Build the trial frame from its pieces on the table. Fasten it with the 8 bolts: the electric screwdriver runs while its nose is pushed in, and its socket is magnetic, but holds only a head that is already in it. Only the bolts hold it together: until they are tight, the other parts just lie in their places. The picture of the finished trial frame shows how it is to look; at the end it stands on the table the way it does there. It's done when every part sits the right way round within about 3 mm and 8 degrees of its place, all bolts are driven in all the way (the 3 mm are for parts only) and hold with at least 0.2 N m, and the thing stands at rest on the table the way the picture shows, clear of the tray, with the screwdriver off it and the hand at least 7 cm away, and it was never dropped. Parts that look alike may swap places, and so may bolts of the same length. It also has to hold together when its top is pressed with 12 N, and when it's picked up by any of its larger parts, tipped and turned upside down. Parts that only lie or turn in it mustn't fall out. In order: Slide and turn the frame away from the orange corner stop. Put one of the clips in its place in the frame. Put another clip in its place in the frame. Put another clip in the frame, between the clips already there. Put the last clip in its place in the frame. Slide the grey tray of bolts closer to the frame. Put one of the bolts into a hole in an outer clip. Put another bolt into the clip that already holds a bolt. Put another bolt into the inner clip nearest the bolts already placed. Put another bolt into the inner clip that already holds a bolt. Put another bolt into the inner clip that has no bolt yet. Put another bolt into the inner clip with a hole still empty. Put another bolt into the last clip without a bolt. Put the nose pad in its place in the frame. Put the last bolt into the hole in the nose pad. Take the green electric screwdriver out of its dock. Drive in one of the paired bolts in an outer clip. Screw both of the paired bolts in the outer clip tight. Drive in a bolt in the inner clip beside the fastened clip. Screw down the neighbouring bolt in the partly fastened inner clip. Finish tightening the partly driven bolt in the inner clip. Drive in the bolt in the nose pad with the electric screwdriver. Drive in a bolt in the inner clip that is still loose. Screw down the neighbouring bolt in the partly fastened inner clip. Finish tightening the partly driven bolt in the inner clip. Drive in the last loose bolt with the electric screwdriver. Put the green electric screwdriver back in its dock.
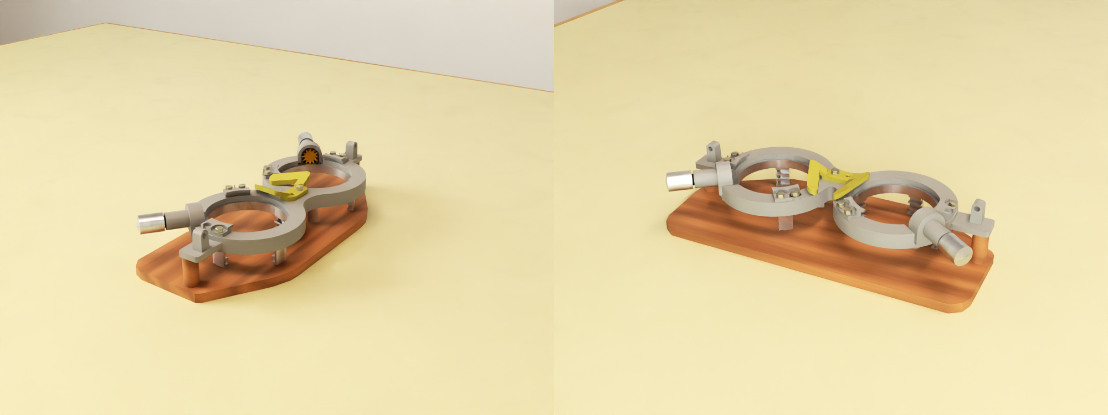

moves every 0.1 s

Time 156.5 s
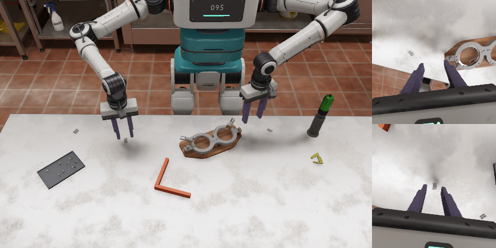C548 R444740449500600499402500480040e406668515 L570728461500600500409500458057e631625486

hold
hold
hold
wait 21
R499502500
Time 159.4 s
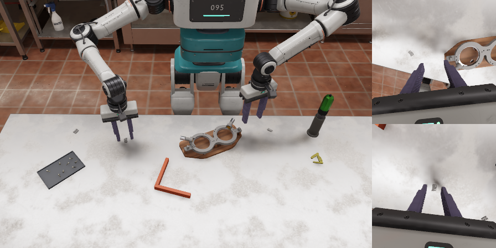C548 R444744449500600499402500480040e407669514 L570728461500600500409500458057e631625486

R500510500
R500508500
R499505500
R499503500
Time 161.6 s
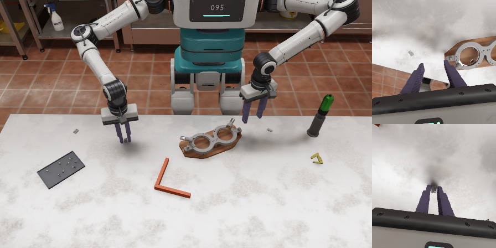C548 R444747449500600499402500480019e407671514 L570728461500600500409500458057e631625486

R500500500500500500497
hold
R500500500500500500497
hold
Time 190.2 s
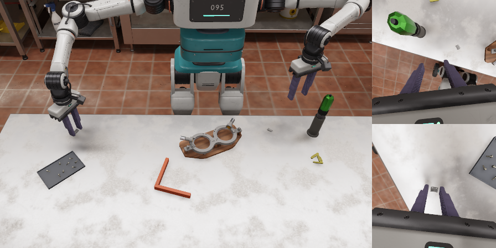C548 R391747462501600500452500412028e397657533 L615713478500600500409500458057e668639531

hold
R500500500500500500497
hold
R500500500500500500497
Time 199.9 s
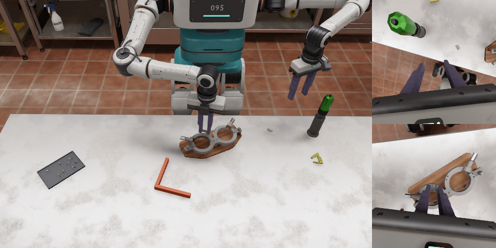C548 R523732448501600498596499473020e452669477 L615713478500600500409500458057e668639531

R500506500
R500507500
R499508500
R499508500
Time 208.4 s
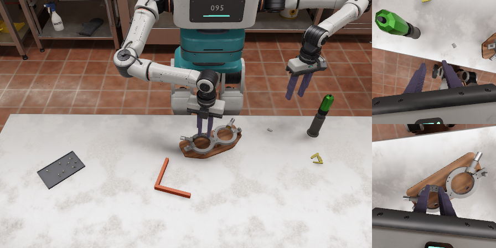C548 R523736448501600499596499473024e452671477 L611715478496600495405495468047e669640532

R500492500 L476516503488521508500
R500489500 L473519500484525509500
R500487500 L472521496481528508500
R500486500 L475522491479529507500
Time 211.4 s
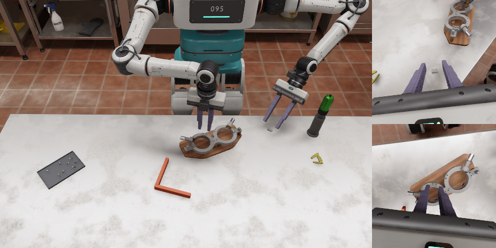C548 R522727448501600499596499473024e452667476 L590737462453571448426500567047e671652541

hold
L500502499
L500505499
L499507499
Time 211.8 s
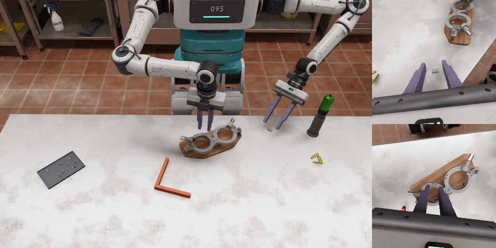C548 R522727448501600499596499473024e452667476 L590738461453571448426500567047e670652539

L500509499
L500511499
L500510500e499506496
L500507500
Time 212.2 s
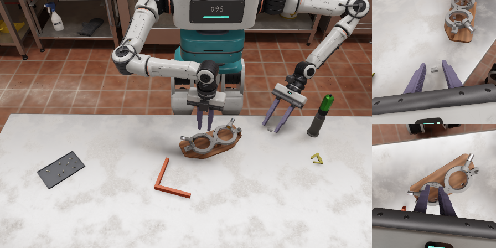C548 R522727448501600499596499473024e452668476 L590743461452571448426500567047e670653537

L500504500
L500502500
hold
hold
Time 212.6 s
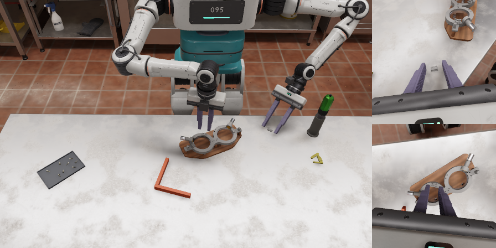C548 R522727448501600499596499473024e452668476 L590744461452571448426500567047e670654536

L500500500500500499497
hold
hold
L500500500500500500497
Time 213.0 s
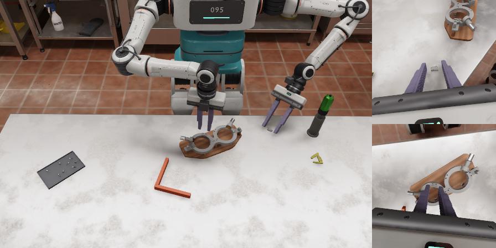C548 R522727448501600499596499473024e452668476 L590744461453571448426500567044e670654536

hold
L500500500500500500497
hold
L500500500500500500497
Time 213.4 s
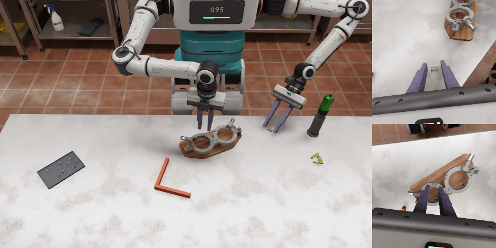C548 R522727448501600499596499473024e452668476 L590744461453571448426500567038e670654536

hold
L500500500500500500497
hold
L500500500500500500497
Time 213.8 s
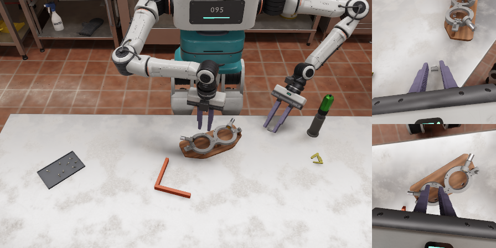C548 R522727448501600499596499473024e452668476 L590744461453571448426500567032e670654536

hold
L500500500500500500497
hold
L500500500500500500497
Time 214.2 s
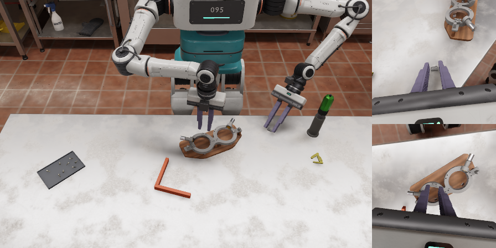C548 R522727448501600499596499473024e452668476 L590744461453571448426500567026e670654536

hold
L500500500500500500497
hold
L500500500500500500497
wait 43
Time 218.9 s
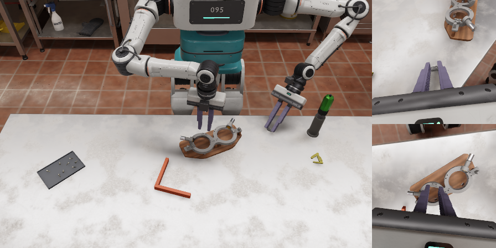C548 R522727448501600499596499473024e452668476 L590744461453571448426500567020e670654536

R498497499501501497500 L500497500
R495493498502502493500 L500494500501500501500
R489488497504503486500 L496490499503498503500
R485482495507504479500 L491486498506495506500e500500500
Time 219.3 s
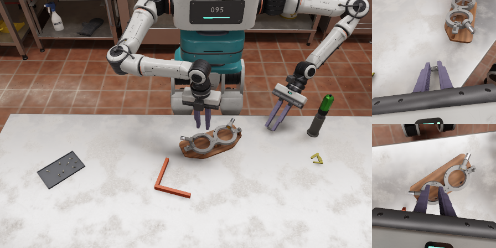C548 R520724448512599502595489470024e445668479 L590741461452571449425497566020e670653537

R480478493510505473500 L484484496512492510500e499501495
R477475491512506470500 L477483494517489515500
R476473489513506469500 L472484493522486518500e495499477
R477472490514505469500e477510524 L470485493525484518500
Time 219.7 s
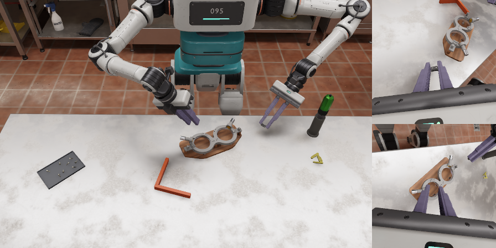C548 R510713444554583515579456458024e427674490 L581734458445572458419467549020e669653531

R477472490514505469500 L468485493527483518500e491498471
R476472490514505469500e493511513 L468485493527482518500
R479475492514503472500 L468486494528483517500e489502473
R483477493512502476500 L467483492528483516500
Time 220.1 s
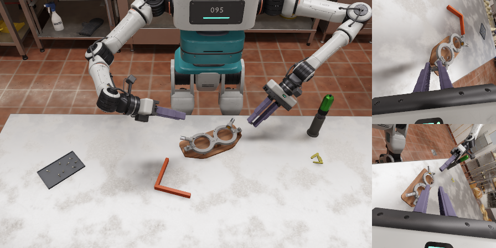C548 R500700439586546523550436442024e423679496 L567727455435571472425434506020e664651518

R489486496510501483500 L467486494530484514500
R493490498506500489500 L467485492530484513500
R497496500503500495500 L468486493531484513500
L468486494531485512500
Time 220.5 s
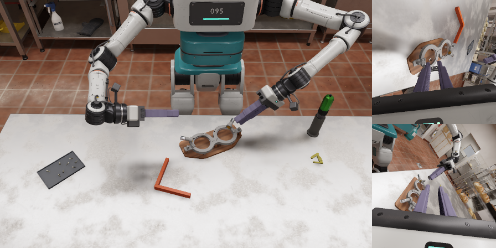C548 R496695438593527526537434435024e425682495 L552722452426566488445429456020e657652506

R500500500 L468485494531485510500
L468485494532486509500
L468485493533487509500
L468486492534487508500
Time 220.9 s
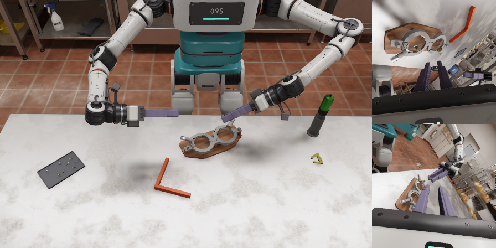C548 R496695438593527526537434435024e425682495 L538715449418557502467456417020e648654495

L468485492534488506500
L468485493534488505500
L467484493534489505500
L467483493535490504500
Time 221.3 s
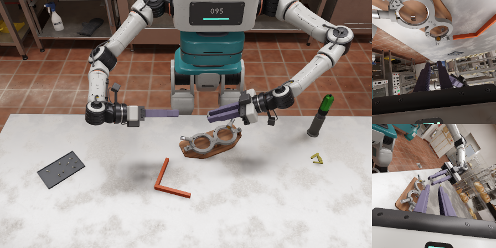C548 R496695438593527526538434435024e425682495 L524709446412546514486504401020e636656485

L467484492535491503500
L468486492535492502500
L471488493532494501500
L475490494527495501500
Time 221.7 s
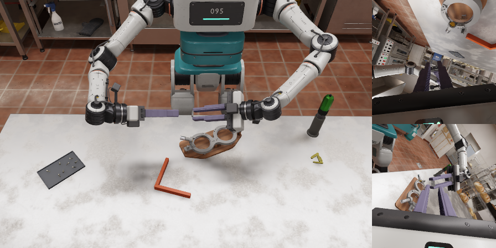C548 R496695438593527526538434435024e425682495 L510702443409533525496553415020e621658478

L482492496520497501500
L488495498513498500500
L494497499506499500500
hold
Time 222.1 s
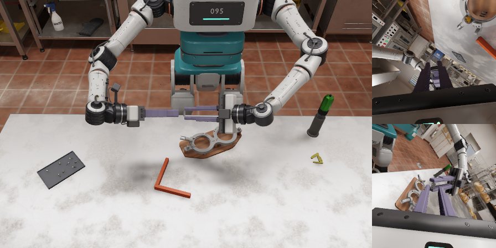C548 R496695438593527526538434435024e425682495 L504700442408527528498570429020e614659475

L500500500500499500500
hold
hold
hold
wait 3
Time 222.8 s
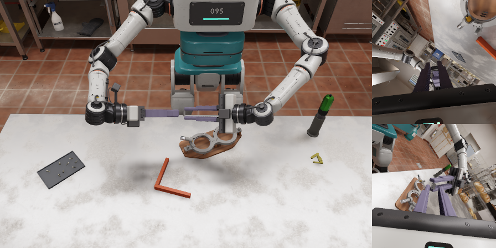C548 R496695438593527526538434435024e425682495 L504700442408527528499570429020e615659475

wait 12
R501501500
R502501501
R504502502
R505503502
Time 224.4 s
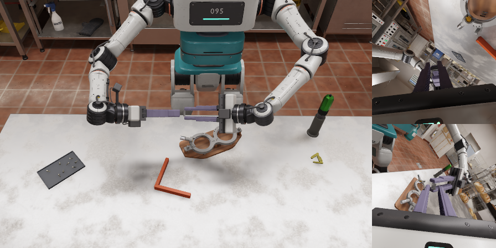C548 R497696439593527526538434435024e425682495 L504700442408527528499570429020e615659476

R508504502
R511504503
R512504503
R510503503
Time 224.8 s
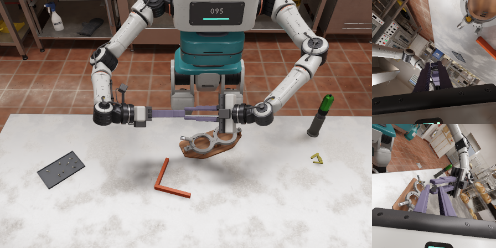C548 R502698440593527526538434435024e426684496 L504700442408527528499570429020e615659476

R507502502
R504501501
R502501501
hold
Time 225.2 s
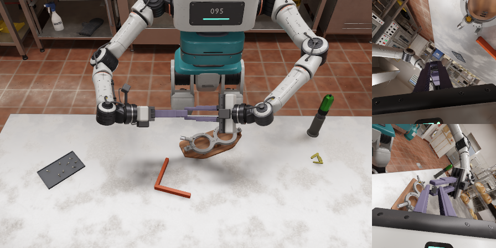C548 R504698440593527526538434435024e426685496 L504700442408527528499570429020e615659475

hold
R500500500500500500497
hold
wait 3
R500499500500500500497
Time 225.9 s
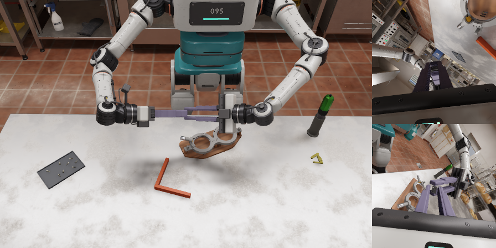C548 R504698440593527526538434435021e426685496 L504700442408527528499570429020e615659476

hold
R500500500500500500497
hold
R500500500500500500497
hold
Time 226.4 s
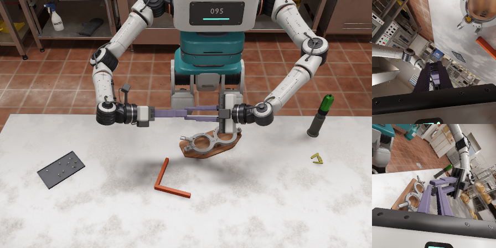C548 R504698440593527526538434435015e426685496 L504700442408527528499570429020e615659476

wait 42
L500500500500500500506
hold
hold
hold
hold
hold
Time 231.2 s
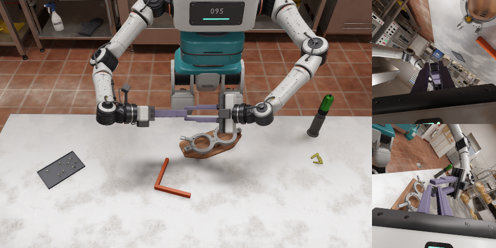C548 R504698440593527526538434435015e426685496 L504700442408527528499570429026e615659476

R499501500 L501499500
R497501500 L505498498
R495502501 L510497496
R495505503499500503500 L517495495
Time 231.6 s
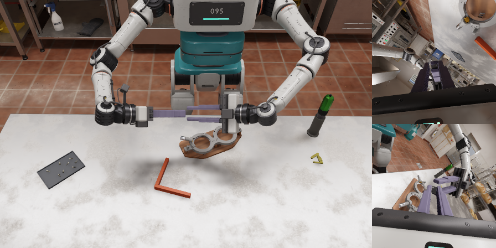C548 R502699441593528526538434435015e426685497 L507699441408527528499570429026e616658476

R499509506497500507500 L524493494
R507514508495500513500 L532489493
R516520509493499521500 L539486494
R525525510491498528500 L544484497
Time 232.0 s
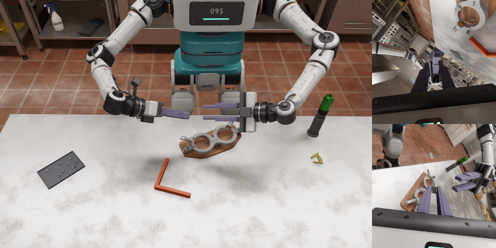C548 R507706444582552524555441441015e423682498 L522694438408527527499570429026e624656478

R531529511489498532500 L547484501
R533530512489498533500 L550484504
R534531512489498533500 L552485506
R535531511489498534500 L553485507
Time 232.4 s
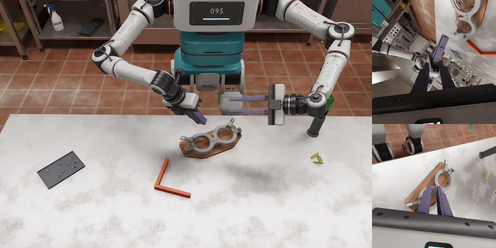C548 R522720450545588515581467451015e431676488 L544687440408527527500570429026e638652486

R532529511489498533500 L554487507
R528525509490498529500 L555488506
R522519507492499523500 L552490505
R515513504494499516500 L545493504e511495511
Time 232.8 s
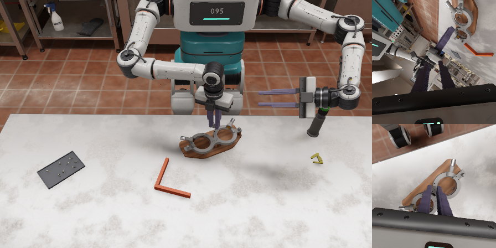C548 R533730453506600503590496456015e456670475 L568682442407527527500570429026e648650494

R508508503497499509500e525496495 L536496503
R503503501499500504500 L524498502e504499504
Re502498500 L514499503
L506501501e501504501
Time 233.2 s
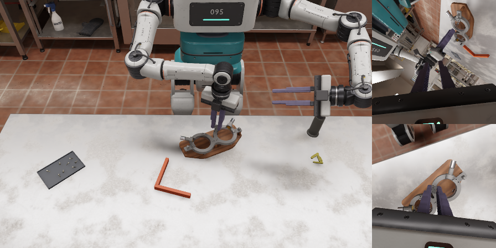C548 R535731454500600501590501456015e463670474 L578681443408527527499570429026e651648497

Re498498500 L501499500
hold
hold
hold
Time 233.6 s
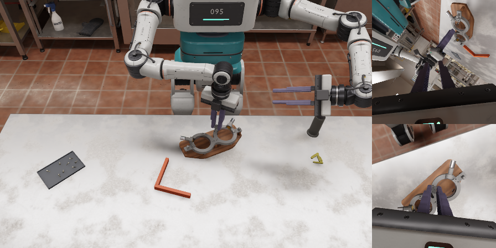C548 R535732454500600501590500456015e463669474 L578681443408527528499570429026e651648497

hold
R500500500
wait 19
R500501500
R500502500
R500504500
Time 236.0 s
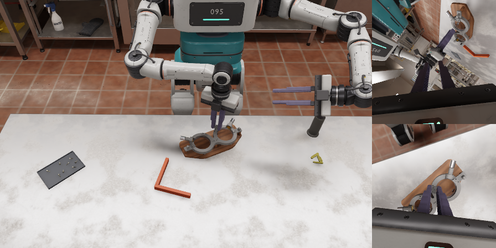C548 R535732454500600501590500456015e463670474 L578681443408527528499570429026e651648497

R500505500
R500507500
R500508500
R500507500
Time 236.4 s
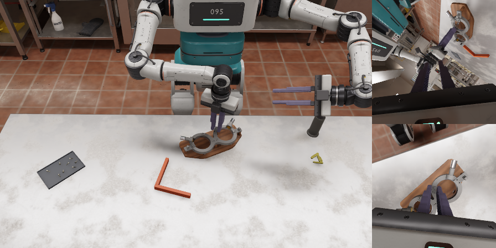C548 R535735454500600501590501456015e463671474 L578681443408527528499570429026e651648497

R500506500
R500504500
R499502500
hold
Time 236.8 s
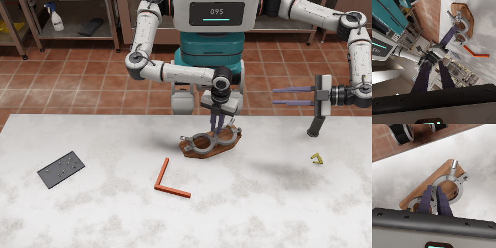C548 R535737454500600501590500456015e462672474 L578681443408527528499570429026e651648497

hold
R500501500
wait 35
R500501500500500500504
hold
hold
hold
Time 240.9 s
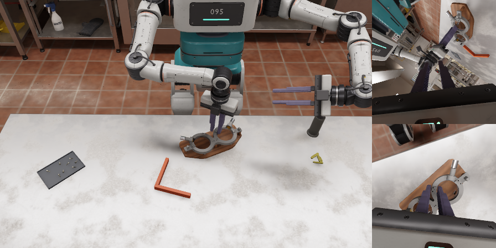C548 R534737454500600501590500456019e462672474 L578681443408527528499571429026e651648497

R500500500
R500498500
R500496500
R500494500
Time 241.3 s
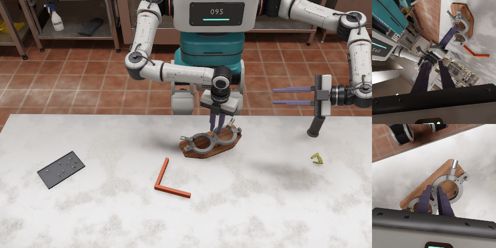C548 R534736454500600501590500456019e462672474 L578681443408527528499571429026e651648497

R500490500
R498486499
R494484498500501500497
R484485496
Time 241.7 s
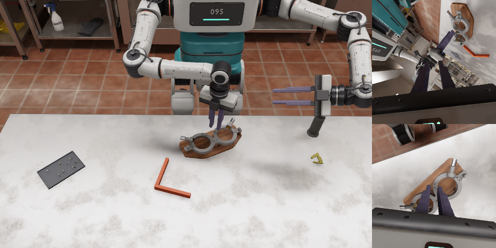C548 R532730453500600501590500456019e461669474 L578681443408527528499570429026e651648497

R474488493499502501500
R463493490498503502500
R455497488498504502497
R450499487499504502500
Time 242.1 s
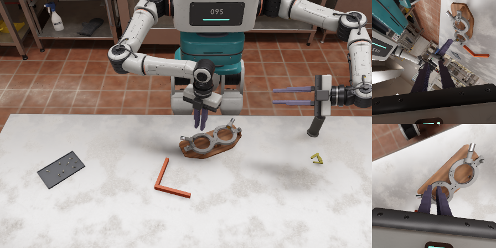C548 R515727448498600498587501451013e449666476 L578681443408527528499571429026e651648497

R449501486498504503497
R448502485498504503500
R448502485498505502497
R448501485498505502500
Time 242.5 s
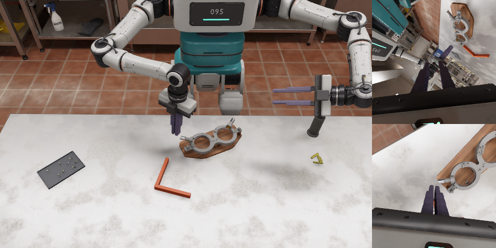C548 R492728442495600495584502445004e433665483 L578681443408527528499571429026e651648497

R449501485498504503497
R448503485498504503500
R448505486497505502500
R449506487497505502500
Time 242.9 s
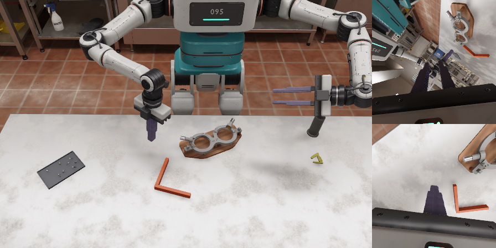C548 R469729436491599492580502440000e421663492 L578681443408527528499571429026e651648497

R450506486498504502500
R450506487498504502500
R449505487497505502500
R449505487497505502500
